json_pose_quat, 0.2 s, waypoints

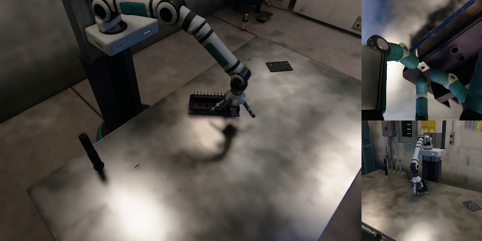R 705 226 44, -8 11 -99, -56 82 13, 24, tips 0 -20 131, 109 -35 132, 12 16 131, -12 16 131, -108 -35 133. Base. Camera 1119 -578 973, -46 46 -76, 72 70 -1
{"arm": {"position": [0.705, 0.226, 0.044], "rotation": [0.021, 0.297, -0.953, -0.064], "gripper": 0.024, "thumb": [0.000, -0.020, 0.131], "index": [0.109, -0.035, 0.132], "middle": [0.012, 0.016, 0.131], "ring": [-0.012, 0.016, 0.131], "little": [-0.108, -0.035, 0.133]}, "base": [0.000, 0.000, 0.000]}

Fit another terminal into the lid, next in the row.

{"arm": {"position": [0.703, 0.227, 0.038], "gripper": 0.030, "thumb": [0.000, -0.023, 0.133], "index": [0.112, -0.037, 0.129], "middle": [0.014, 0.019, 0.133], "ring": [-0.013, 0.019, 0.133], "little": [-0.112, -0.037, 0.130]}}
